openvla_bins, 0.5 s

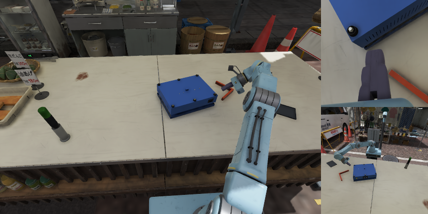R 365 -106 885, -76 45 48, 2 -71 70, 0. Base. Camera 671, 0 -69 -72

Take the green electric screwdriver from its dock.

123 152 149 128 128 128 0 128 128 128
